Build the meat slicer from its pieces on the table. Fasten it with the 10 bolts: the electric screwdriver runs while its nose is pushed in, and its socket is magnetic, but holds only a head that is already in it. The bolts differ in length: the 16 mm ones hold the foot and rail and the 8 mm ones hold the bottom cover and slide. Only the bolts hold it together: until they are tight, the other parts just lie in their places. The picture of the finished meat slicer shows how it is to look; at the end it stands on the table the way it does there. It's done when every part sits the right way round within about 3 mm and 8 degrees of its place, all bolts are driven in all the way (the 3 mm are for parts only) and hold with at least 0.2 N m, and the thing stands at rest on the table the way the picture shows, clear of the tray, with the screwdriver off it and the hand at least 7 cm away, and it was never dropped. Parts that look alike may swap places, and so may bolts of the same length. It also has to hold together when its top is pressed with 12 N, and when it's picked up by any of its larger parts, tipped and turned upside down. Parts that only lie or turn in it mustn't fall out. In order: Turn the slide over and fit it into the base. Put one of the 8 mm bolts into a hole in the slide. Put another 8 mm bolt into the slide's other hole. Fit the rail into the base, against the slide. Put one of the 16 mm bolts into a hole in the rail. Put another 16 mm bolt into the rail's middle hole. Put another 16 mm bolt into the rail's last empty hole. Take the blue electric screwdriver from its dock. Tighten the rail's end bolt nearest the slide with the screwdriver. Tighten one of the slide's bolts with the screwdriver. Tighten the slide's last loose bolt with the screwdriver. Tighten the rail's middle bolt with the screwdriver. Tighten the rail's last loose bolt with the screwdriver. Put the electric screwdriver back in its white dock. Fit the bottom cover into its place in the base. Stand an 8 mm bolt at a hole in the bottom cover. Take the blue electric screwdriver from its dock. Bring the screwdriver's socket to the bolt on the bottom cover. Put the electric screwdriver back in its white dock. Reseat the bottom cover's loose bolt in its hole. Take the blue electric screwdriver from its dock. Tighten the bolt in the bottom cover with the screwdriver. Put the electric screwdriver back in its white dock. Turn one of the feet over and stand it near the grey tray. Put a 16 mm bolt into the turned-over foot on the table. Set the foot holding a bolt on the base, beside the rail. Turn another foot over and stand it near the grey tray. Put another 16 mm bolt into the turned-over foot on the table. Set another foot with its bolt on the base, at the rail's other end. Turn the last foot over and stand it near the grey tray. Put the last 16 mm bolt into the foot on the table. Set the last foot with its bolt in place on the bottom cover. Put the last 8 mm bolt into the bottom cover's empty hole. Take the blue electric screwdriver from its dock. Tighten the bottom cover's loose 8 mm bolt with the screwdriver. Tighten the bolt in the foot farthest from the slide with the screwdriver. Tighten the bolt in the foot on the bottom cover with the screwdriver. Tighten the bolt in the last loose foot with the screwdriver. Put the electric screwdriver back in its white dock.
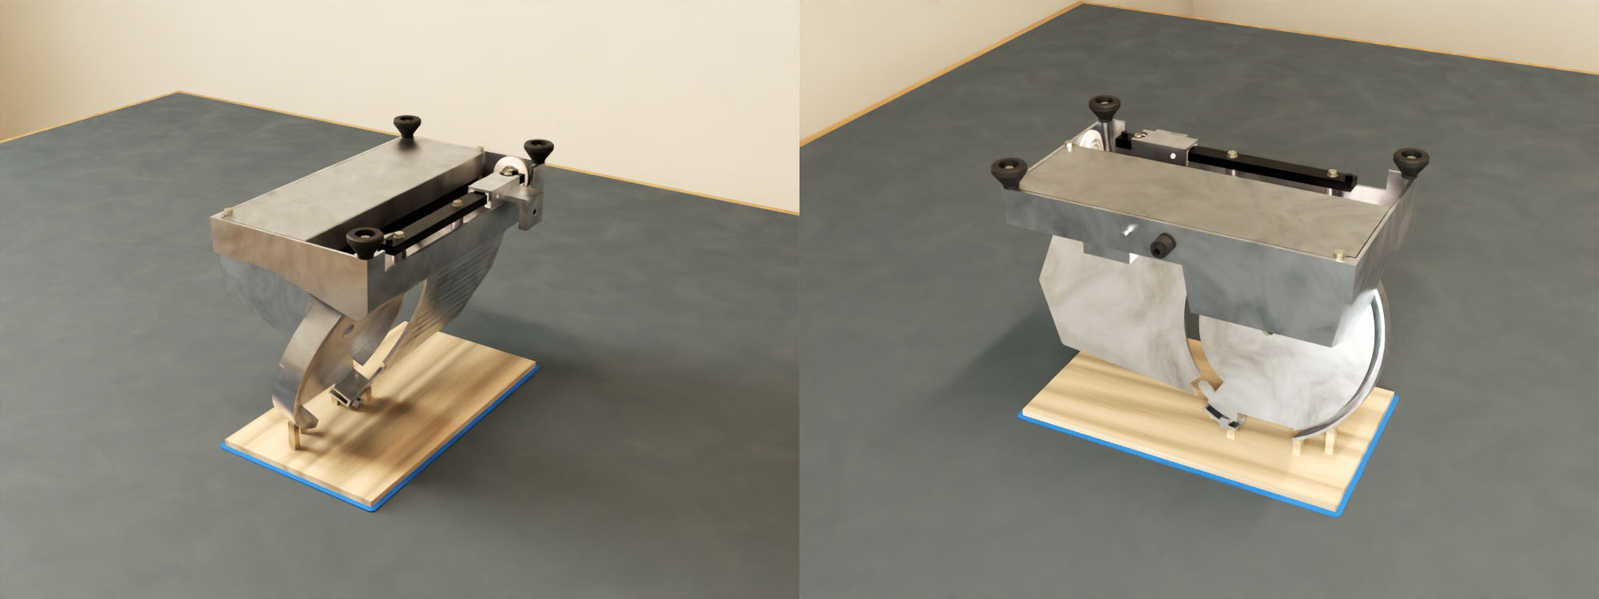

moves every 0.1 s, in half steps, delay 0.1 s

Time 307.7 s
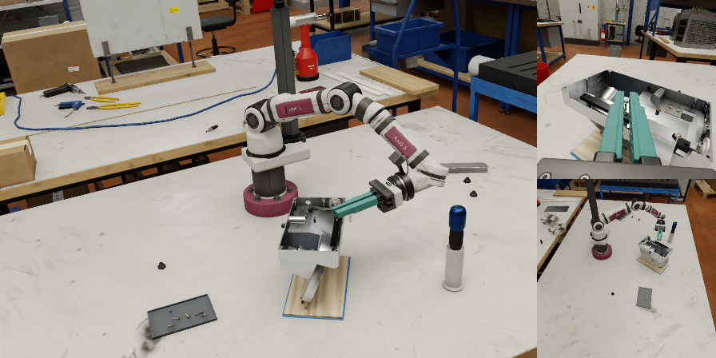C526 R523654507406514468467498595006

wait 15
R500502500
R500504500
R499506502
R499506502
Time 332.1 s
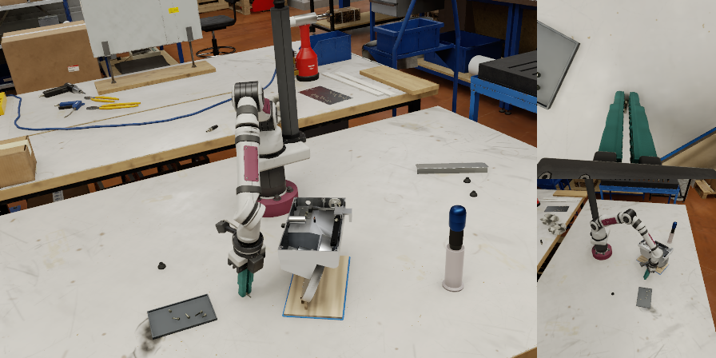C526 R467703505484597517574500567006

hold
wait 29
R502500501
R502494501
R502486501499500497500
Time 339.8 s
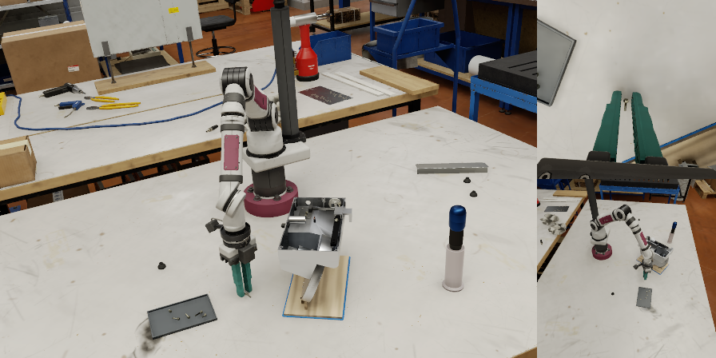C526 R467703505501600498573501569013

hold
hold
R500502500500500500487
hold
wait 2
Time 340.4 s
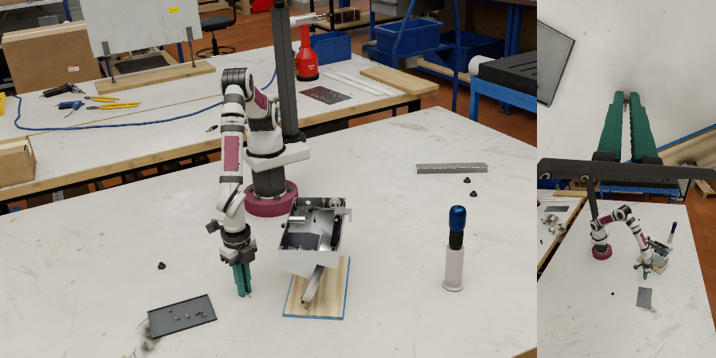C526 R467703505501600498573501569006

hold
R500502500
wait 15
R500498500
R500492500
R501478498500498500500
R503464495501496503500
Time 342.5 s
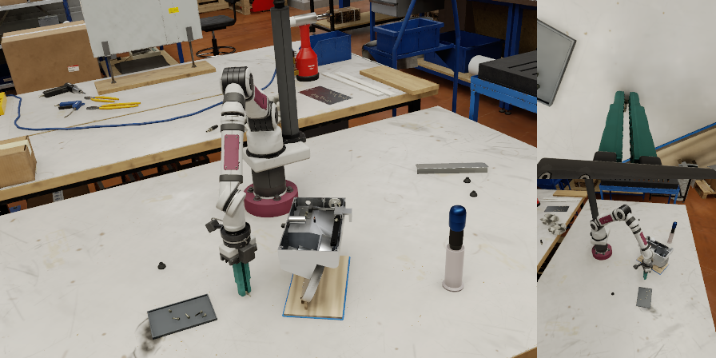C526 R468702505501600498573501569006

R505446487499490506500
R507432479497484510500
R512424470496478511500
R516418463494472515500
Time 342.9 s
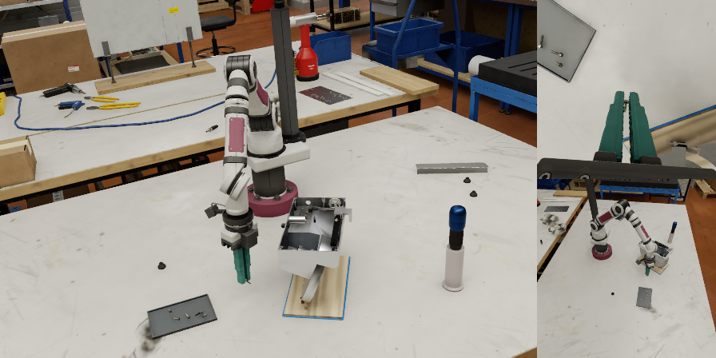C526 R469687501494600495564507577006

R518416460492470518500
R519416458493472521500
R521414454492472523500
R522412453491472525500
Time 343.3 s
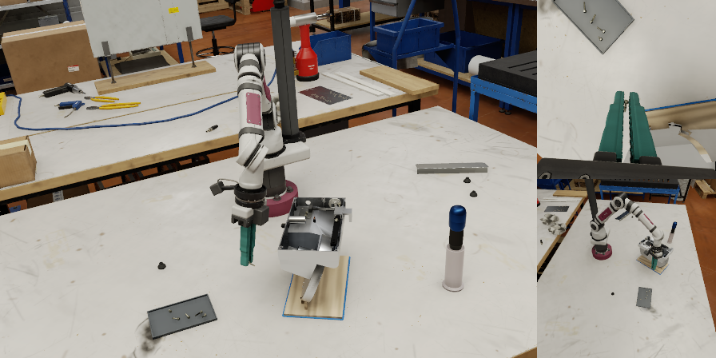C526 R474668492481597487544520588006

R523412454490474526500
R525412454490476526500
R528416458490476526500
R530418462491478529500
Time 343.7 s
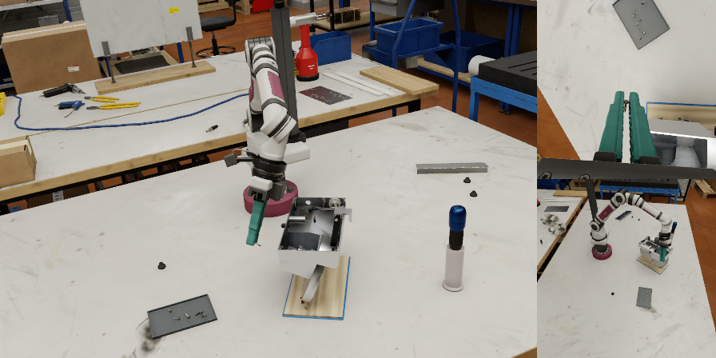C526 R478652483468592477525531592006

R535422467492480532500
R538426473493482533500
R540434481495484534500
R543444487497486535500
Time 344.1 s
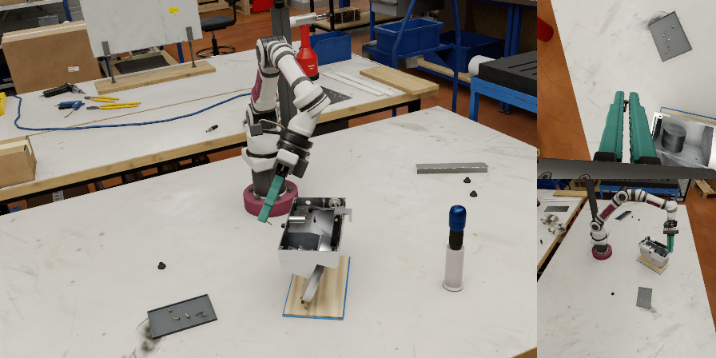C526 R486635477452581467503540592006

R545456497500486537500
R543470505502488538500
R542482512505490537500
R540494518507492536500
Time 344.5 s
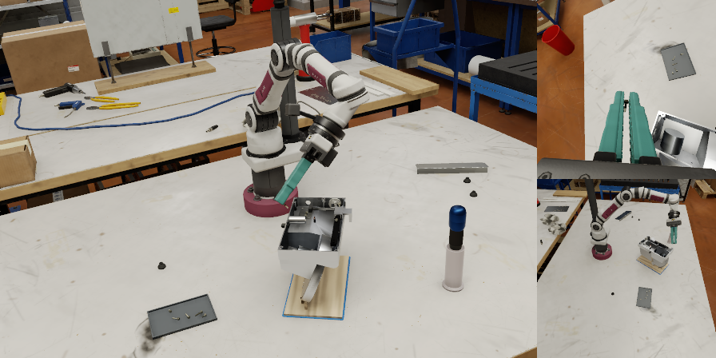C526 R496626478434564461482536591006

R539504521507492536500
R537512525507492536500
R537520525510492535500
R537526525510492535500
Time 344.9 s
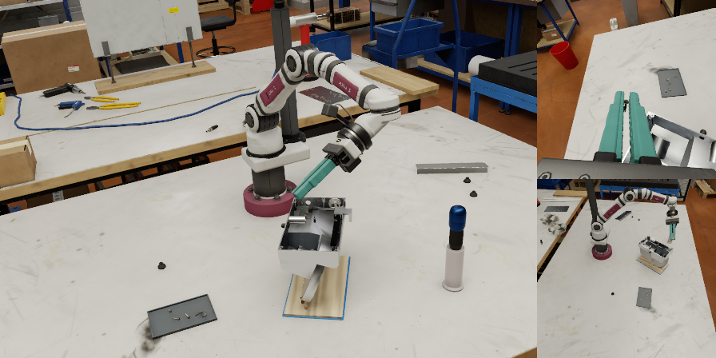C526 R504628483421547460467524591006

R539534524510492535500
R540540522508492534500
R542548519507490533500
R541556516508490532500
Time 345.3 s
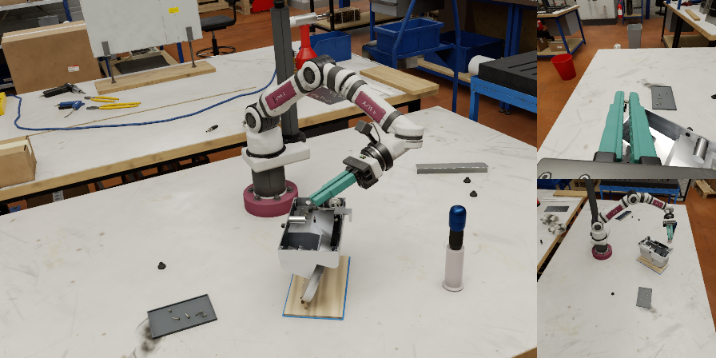C526 R513636488414527456457509590006

R536560513506492526500
R527558508504494518500
R519552503501496510500
R509542500500498504500
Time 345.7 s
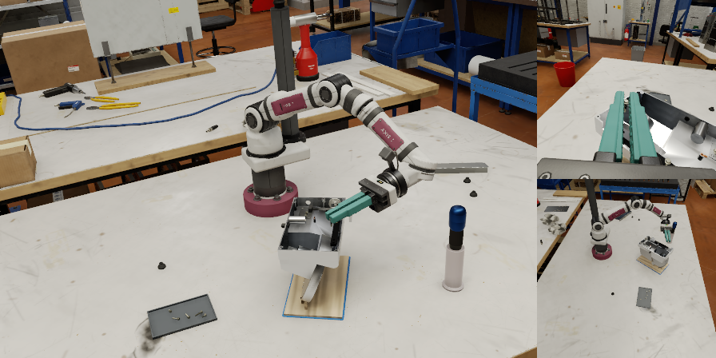C526 R519647490413516453452499588006

R504530500
R502518501
hold
R500502500
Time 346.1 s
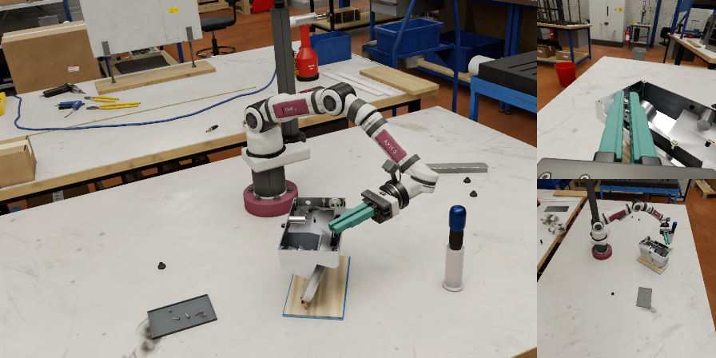C526 R519653490413515452452499588006

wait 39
R500502500
hold
R499506502
R498508504
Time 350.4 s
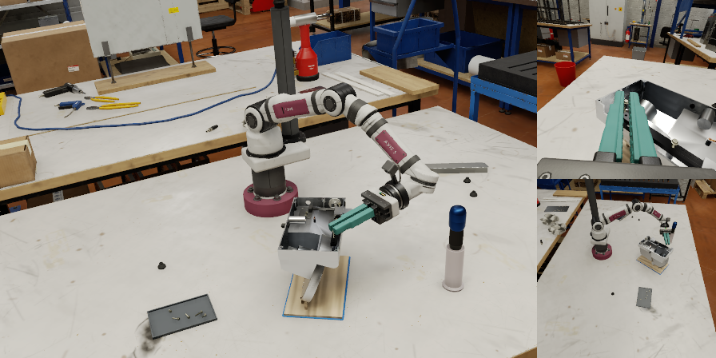C526 R519654490413515452452499588006

R501508503
R500506500
R500504500
R499504502
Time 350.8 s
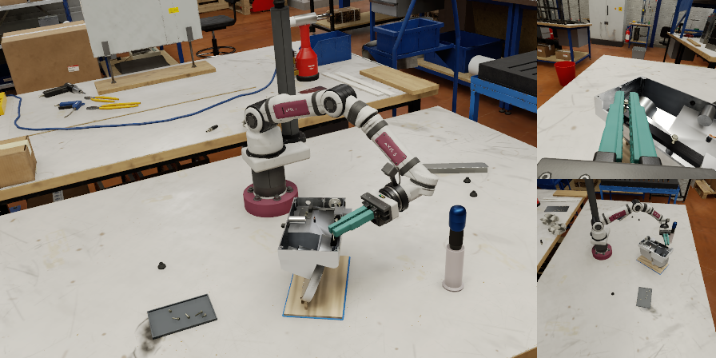C526 R519655490413515452452499588006

hold
R500502500
hold
hold
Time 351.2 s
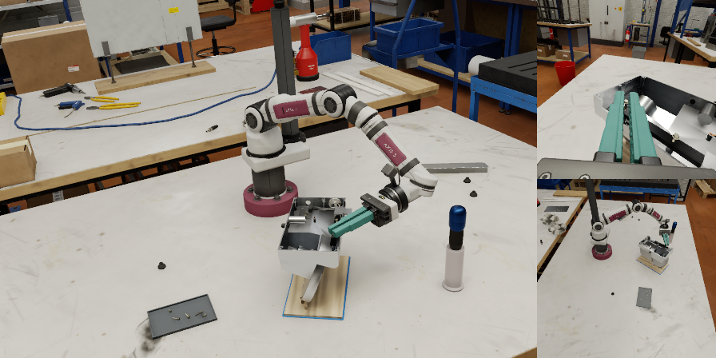C526 R519656491413515452452499588006

hold
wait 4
R500502500
R500506500
R500506500
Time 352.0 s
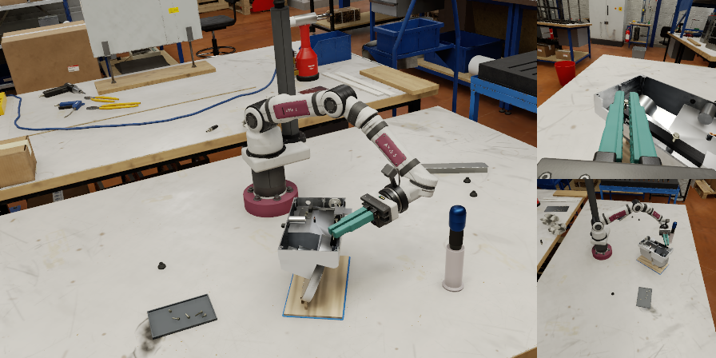C526 R519656491413515452452499588006

R500506500
hold
R500502500
hold
hold
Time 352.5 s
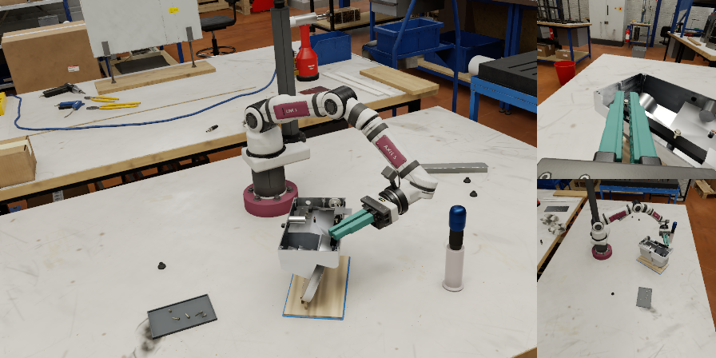C526 R519657491413515452452499588006

hold
hold
R500500500500500500514
R500500500500500500513
hold
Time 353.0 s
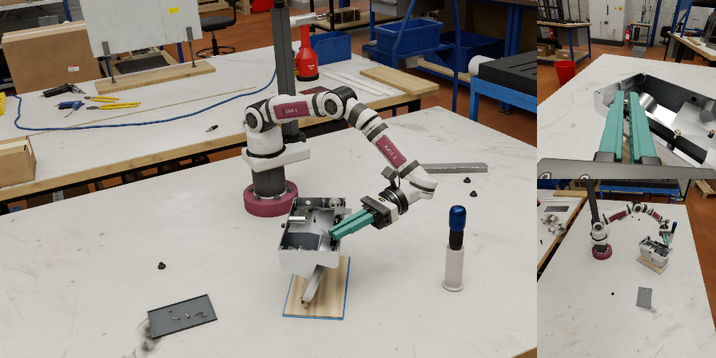C526 R519657491413515452452499588006

hold
hold
hold
hold
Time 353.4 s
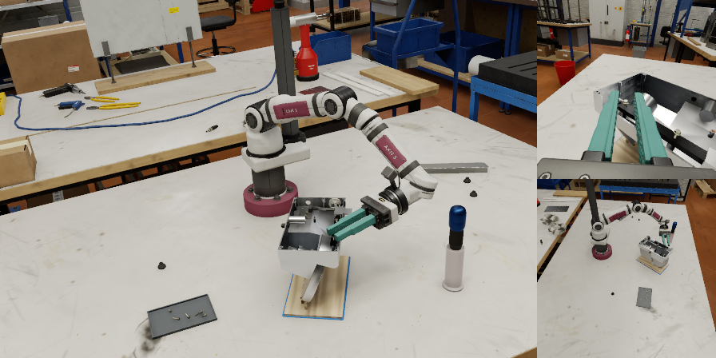C526 R519657491413515452452499588019

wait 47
R502498501
R504494502
R506490501
R510484503
R515478506503498499500
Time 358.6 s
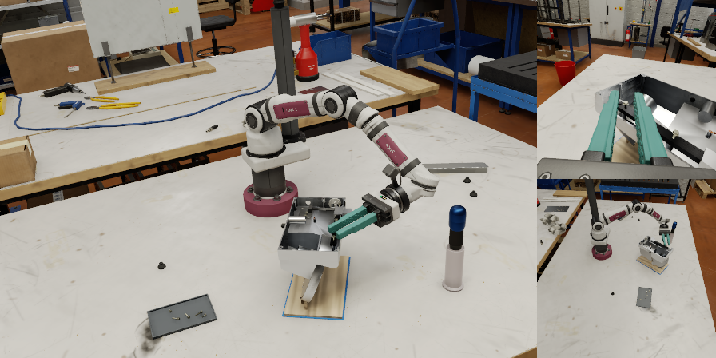C526 R520656491413515452452499588019

R530474508504494497500
R546474507506490494500
R566474509506484489500
R583476511507478488500
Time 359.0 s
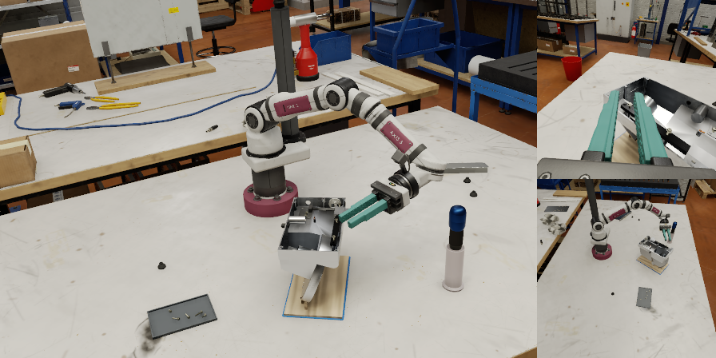C526 R528650493417519448447498585019

R592476515506474485500
R596474517507472483531
R596472517507472483500
R597472519505474482500
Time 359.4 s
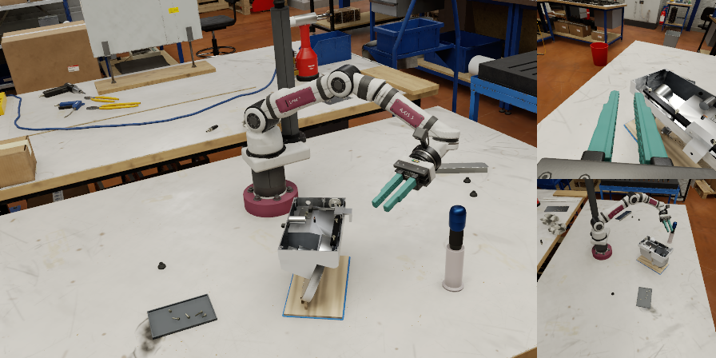C526 R549645496431531435431501573019

R599478523507472483500
R599482527507472483500
R596490533508472486500
R595502539510470490500
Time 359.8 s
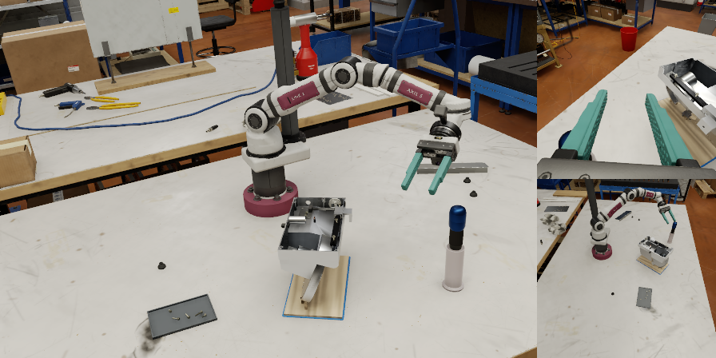C526 R572640503451543424418507556050

R589518545512470495500
R582532550513470498500
R568544547513474501500
R550554537511478504500
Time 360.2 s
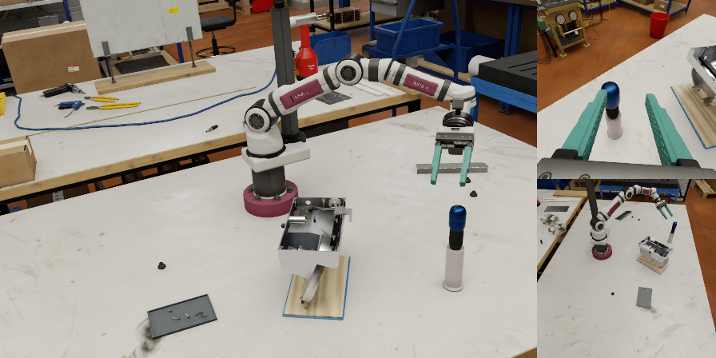C526 R590646514468551420408503539050

R532558517509484505500
R514556496508490502500
R500548479506494501500
R493538471
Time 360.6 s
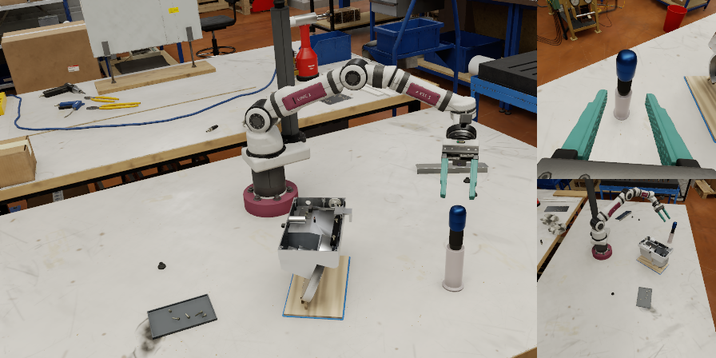C526 R594658514473554420405499531050

R492526473500498500500
R495516481
R496508491
R497504496
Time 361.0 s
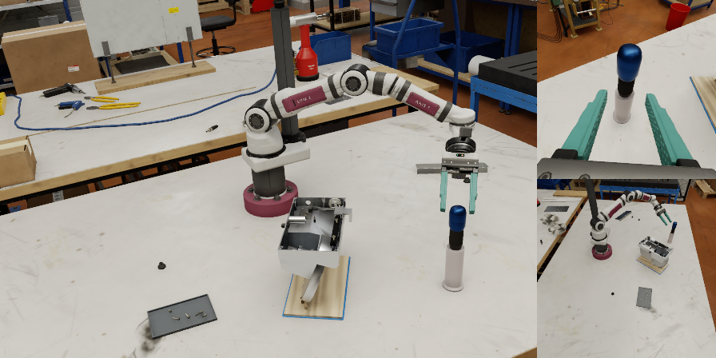C526 R592662510474554420405499530050

hold
hold
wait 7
R500502496
R498504492
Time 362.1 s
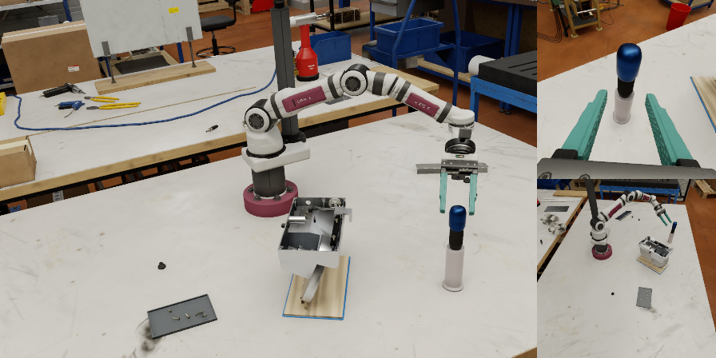C526 R592662510474554420405499530050

R495510484
R493516476
R490522469501500498500
R486526463
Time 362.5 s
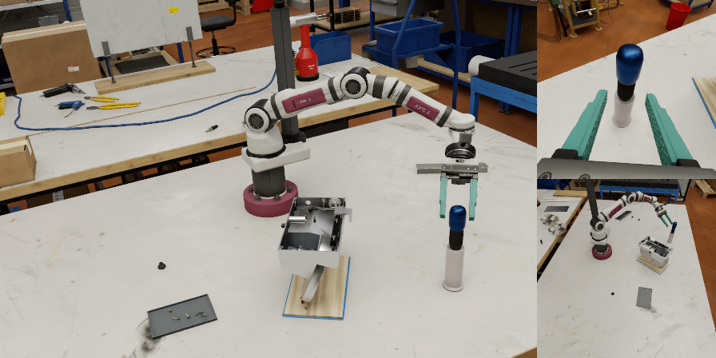C526 R591664506474554420405499530050

R487526461
R488526464
R491522470
R492516477
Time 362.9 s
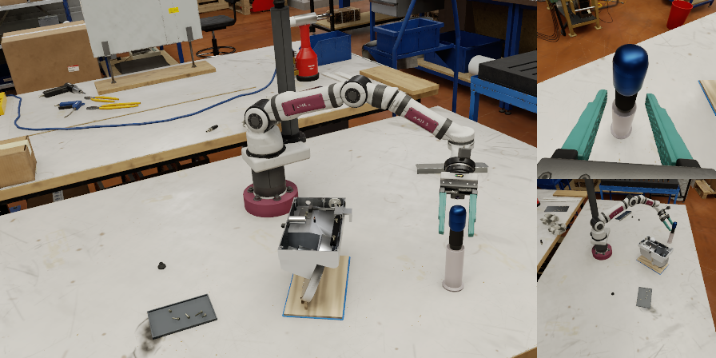C526 R588670497474555420405499531050

R495508484
R498504492
R499502497
hold
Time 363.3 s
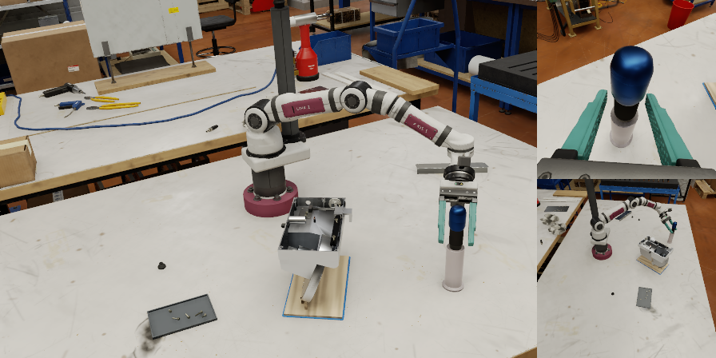C526 R587672495474555420405499530050

R500500500500500500460
R500500500500500500460
R500500500500500500460
R500500500500500500464
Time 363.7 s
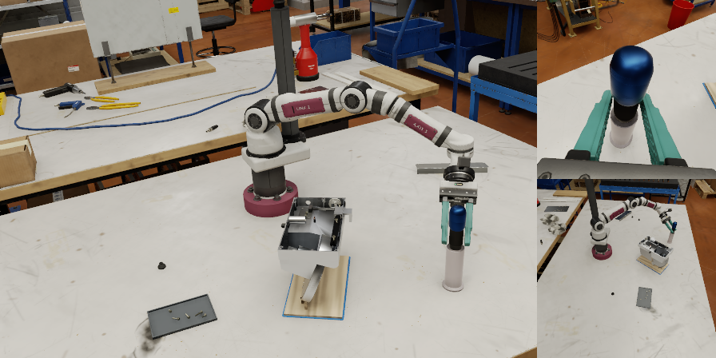C526 R587672494474555420405499530030

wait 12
R500496500
R500486500
R499468502
R499450502
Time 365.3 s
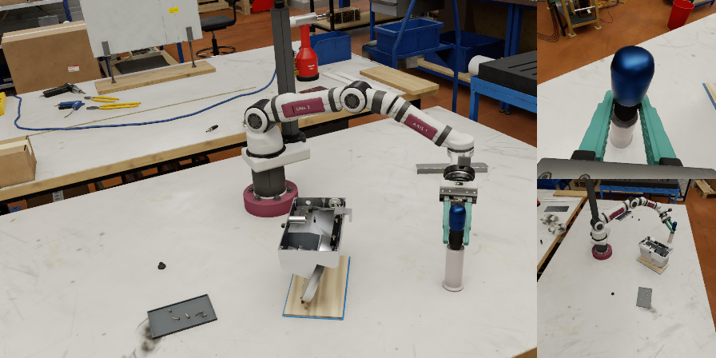C526 R587670494474555420405499530030

R500434500
R501422498
R500416500
R495416502500502500500
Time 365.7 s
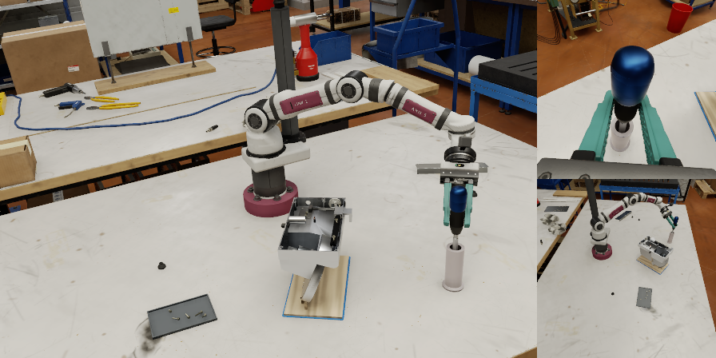C526 R587658495474555421405499530030

R485420506500504500500
R469426510500508500500
R452432517500512500500
R434438525501516503500
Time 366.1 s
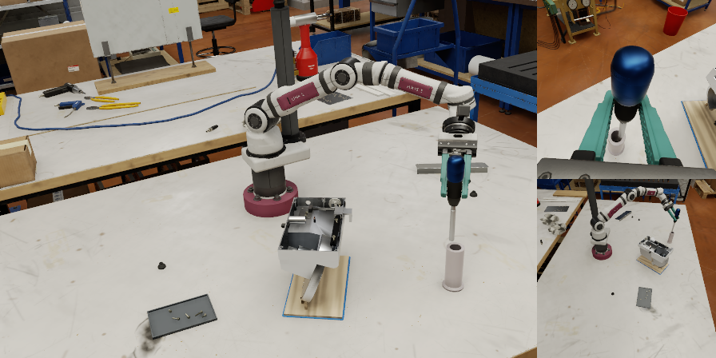C526 R584641496473555421406500533030

R419446531501518503500
R413452534502520501500
R411454537502520501500
R411458540499520502500
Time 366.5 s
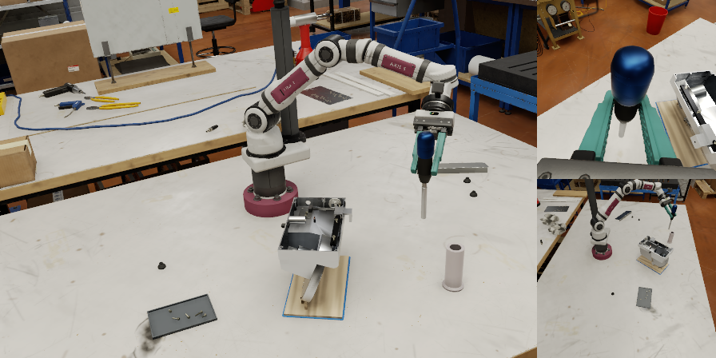C526 R565627503463556426411499545030

R411462542499520502500
R410466544501520503500
R409470545501520503500
R410476546499518502500
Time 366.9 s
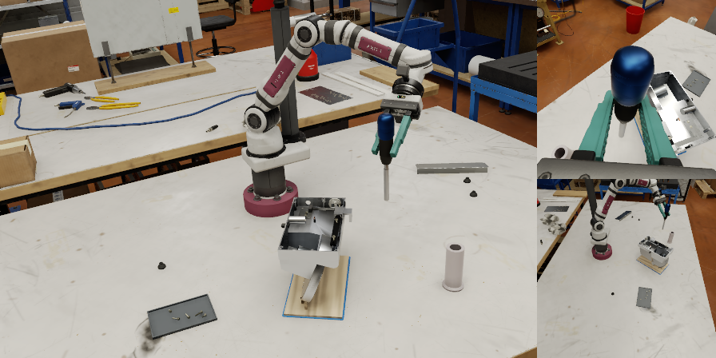C526 R549620510454555430416499554030

R413484546499518502500
R425494541499516502500
R443502533499512502500
R462508523501508503500
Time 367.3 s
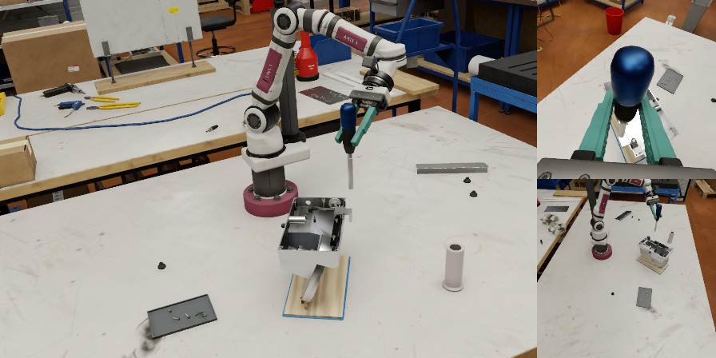C526 R529617520446554436423500564030

R483510511
R494510506500502500500
hold
hold
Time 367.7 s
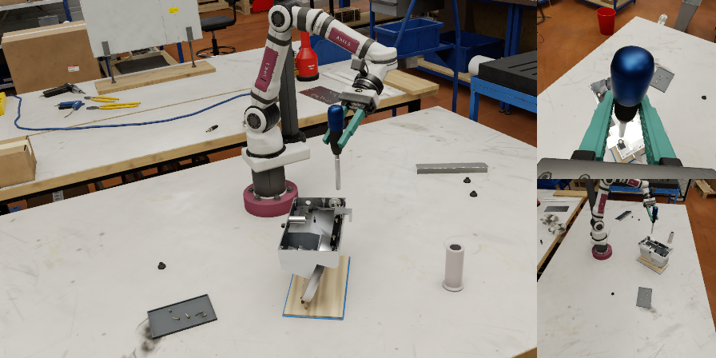C526 R525619523444554437425499566030

hold
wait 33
R500500500
R500504500
R502512501
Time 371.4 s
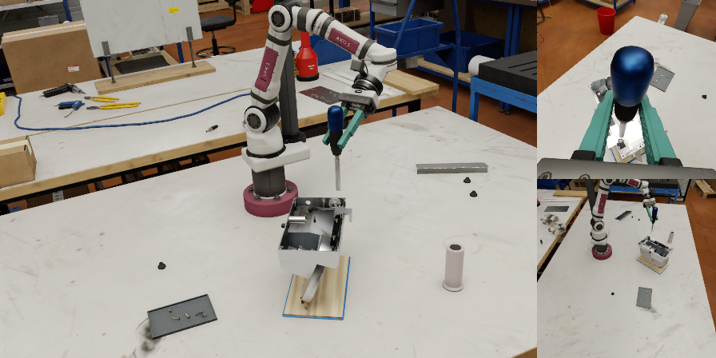C526 R525619523444554437425499566030

R502522501
R502528501
R501530503
R501526503
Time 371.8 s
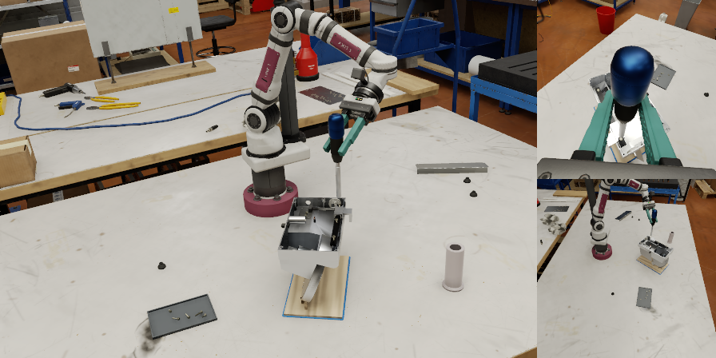C526 R526625523444554437425499566030

R502520501
R502512501
R500506500
R500504500
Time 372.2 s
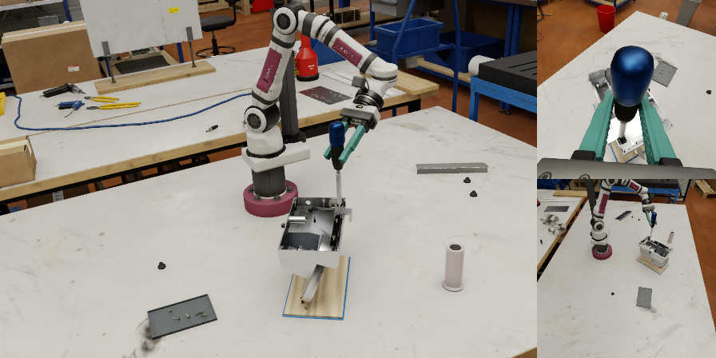C526 R526628523444554437425499566030

hold
hold
R498502499
hold
hold
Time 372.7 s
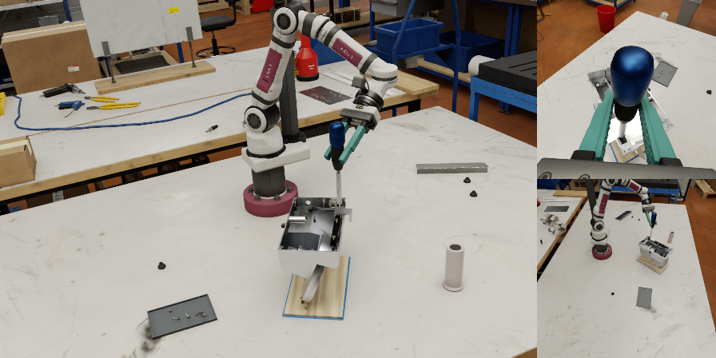C526 R526629523444554437425499566030

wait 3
R500500500
R500498500
R498498499
R497496501
R497498501
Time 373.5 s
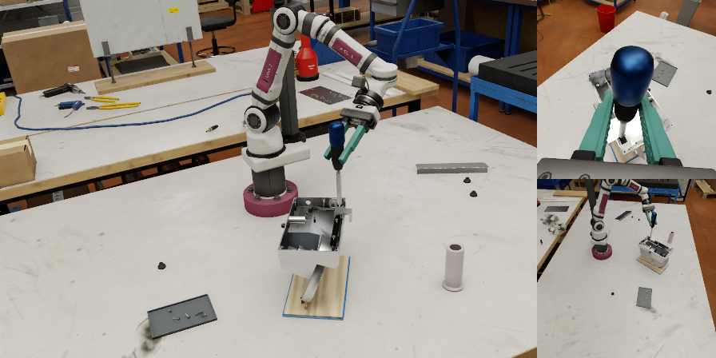C526 R526628523444554437425499566030

R500502500
hold
R499504502
hold
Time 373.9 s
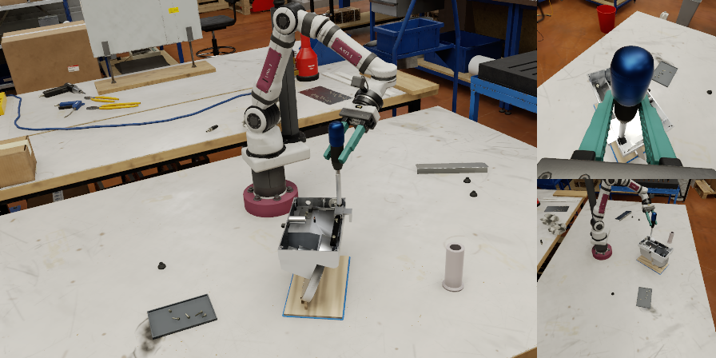C526 R526628523444554437425499566030

hold
R498502499
hold
hold
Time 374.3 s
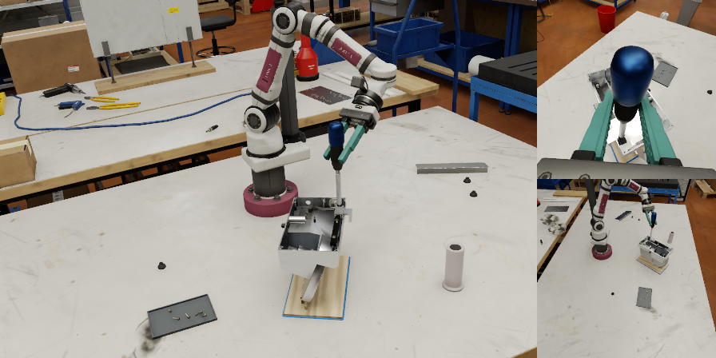C526 R525628523444554437425500566030

hold
hold
R500504500
hold
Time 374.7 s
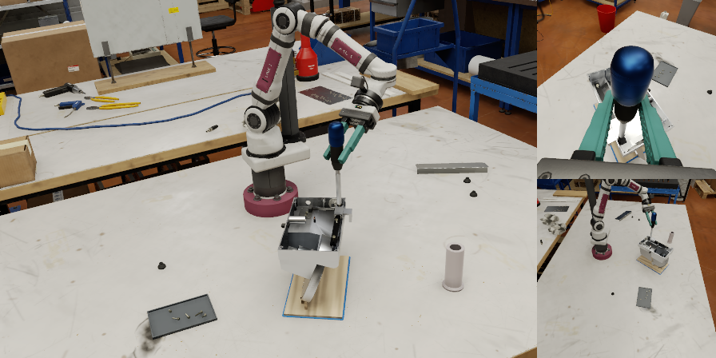C526 R525628523444554437425500566030

R499504502
R497506501
hold
hold
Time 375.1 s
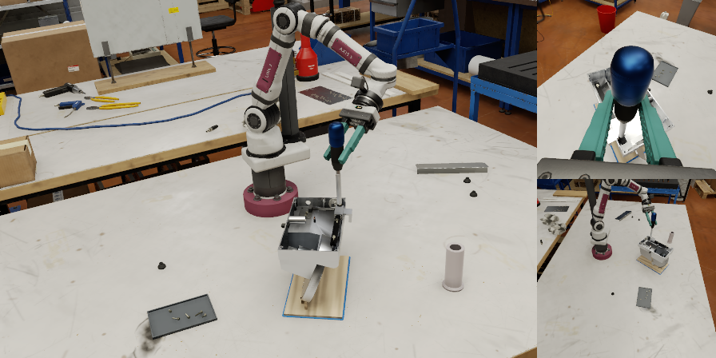C526 R525629523444554437425500566030

hold
hold
hold
hold
